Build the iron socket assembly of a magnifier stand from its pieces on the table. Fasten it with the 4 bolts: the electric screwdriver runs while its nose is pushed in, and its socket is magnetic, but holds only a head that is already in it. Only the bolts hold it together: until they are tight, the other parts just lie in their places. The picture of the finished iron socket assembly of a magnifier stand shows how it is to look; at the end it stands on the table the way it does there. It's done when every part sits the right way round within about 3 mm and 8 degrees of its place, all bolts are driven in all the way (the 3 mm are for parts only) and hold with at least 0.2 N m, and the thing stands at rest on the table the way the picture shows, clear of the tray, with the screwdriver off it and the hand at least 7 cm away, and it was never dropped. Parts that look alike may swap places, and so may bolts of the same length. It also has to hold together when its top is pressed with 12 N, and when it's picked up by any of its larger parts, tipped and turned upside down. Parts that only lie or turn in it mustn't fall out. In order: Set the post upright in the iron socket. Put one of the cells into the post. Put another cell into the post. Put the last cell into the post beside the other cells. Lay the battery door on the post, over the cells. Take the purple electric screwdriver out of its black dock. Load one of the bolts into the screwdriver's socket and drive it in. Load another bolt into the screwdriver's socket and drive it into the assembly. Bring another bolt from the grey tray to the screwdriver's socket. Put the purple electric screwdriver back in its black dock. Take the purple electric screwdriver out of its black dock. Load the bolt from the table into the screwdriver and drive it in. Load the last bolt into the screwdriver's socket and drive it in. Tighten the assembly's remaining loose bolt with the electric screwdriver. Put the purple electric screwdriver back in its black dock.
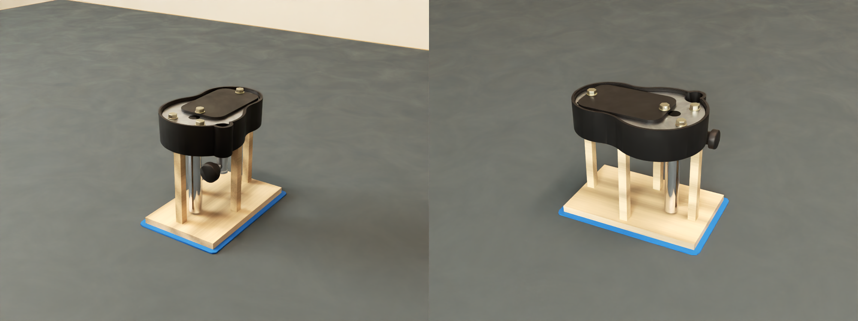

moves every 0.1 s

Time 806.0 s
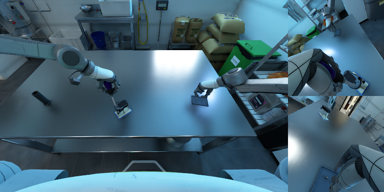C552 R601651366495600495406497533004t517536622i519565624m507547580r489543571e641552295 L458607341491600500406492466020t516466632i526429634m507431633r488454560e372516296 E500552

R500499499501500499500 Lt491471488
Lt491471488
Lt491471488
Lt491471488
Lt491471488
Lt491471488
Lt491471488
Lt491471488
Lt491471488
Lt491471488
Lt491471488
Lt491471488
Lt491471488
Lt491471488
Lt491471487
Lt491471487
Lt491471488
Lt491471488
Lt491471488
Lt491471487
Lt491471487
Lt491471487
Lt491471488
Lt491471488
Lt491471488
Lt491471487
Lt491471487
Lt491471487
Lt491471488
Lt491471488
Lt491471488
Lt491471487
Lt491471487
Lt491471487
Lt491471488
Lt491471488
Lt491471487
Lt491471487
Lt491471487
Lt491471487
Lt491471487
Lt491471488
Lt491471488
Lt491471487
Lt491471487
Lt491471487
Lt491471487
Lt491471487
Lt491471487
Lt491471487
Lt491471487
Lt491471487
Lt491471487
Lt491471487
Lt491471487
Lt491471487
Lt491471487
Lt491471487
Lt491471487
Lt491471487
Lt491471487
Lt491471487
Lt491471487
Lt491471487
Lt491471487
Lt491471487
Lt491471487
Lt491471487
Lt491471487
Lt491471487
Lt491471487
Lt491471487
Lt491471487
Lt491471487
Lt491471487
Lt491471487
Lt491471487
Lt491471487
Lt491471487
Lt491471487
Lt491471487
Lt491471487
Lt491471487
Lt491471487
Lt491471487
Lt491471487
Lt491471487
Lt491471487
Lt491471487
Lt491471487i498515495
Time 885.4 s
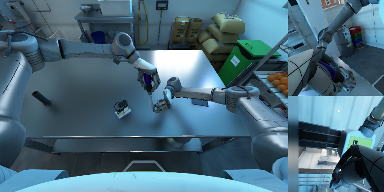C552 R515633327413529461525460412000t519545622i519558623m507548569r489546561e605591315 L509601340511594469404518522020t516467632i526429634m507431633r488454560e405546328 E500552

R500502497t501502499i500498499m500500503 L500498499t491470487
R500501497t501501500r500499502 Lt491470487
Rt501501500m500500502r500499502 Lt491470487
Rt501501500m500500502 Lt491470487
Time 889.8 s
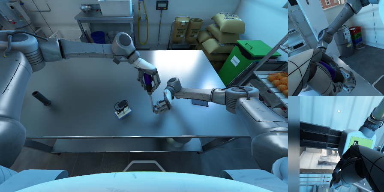C552 R515633327413529461525460412000t519545622i520557623m507547574r489545566e605591315 L509600340510594469404518522020t516467632i527429634m508431633r488454560e405546328 E500552

Lt491471487
Lt491471487
Lt491471488
Lt491471488
Lt491471488
Lt491471487
Lt493466486i497520494m500515495
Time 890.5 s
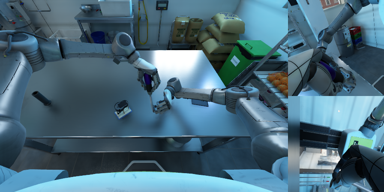C552 R515633327413529461525460412000t519545622i520557623m507547574r489545566e605591315 L509600340510594469404518522020t516467632i526429634m507431633r488454560e405546328 E500552

Lt493466486
Lt493466486
Ri500499500r500500501 Lt493465485i496518494
Lt493464485
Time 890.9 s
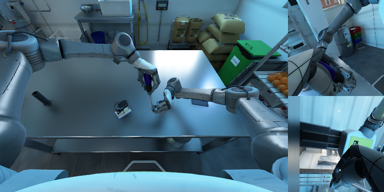C552 R515633327413529461525460412000t519546622i519557623m507547574r489545566e605591315 L509601340510594469404518522020t516468633i528431634m508432634r488454560e405546328 E500552

Lt493464485
Lt493464485
Ri500498499 Lt493464484
Lt493465484
Lt493465484
Lt493465484
Lt493465484
Lt493465484
Lt493465484
Lt493465484
Lt493465484
Lt493465484
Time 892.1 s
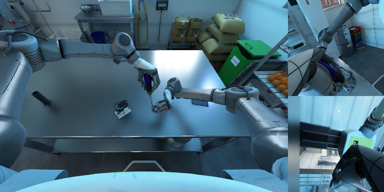C552 R515633327413529461525460412000t519546622i520557623m507547574r489545567e605591315 L509601340510594469404518522020t516467633i528430635m508432634r488454560e405546328 E500552

Lt493465484
Lt493465484
Lt493465484
Lt493465484
Lt493465484
Lt493465484
Lt493465484
Lt493465484m498515493
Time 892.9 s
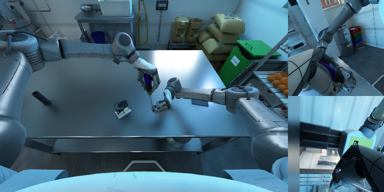C552 R515633327413529461525460412000t519546622i520557623m507547574r489545567e605591315 L509601340510594469404518522020t516467633i528430635m508432634r488454560e405546328 E500552

Lt493465484
Lt493465484
Lt493465485
Lt493465485
Lt493465485
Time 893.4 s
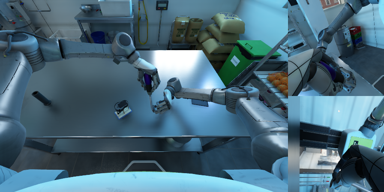C552 R515633327413529461525460412000t519546622i520557623m507547574r489545567e605591315 L509601340510594469404518522020t516467633i527430635m507432634r488454560e405546328 E500552

Lt493465484
Lt493465484
Lt493465484
Lt493465485
Lt493465485i496519493
Lt493465485
Lt493465485
Lt493465484
Lt493465484
Lt493465485
Lt493465485
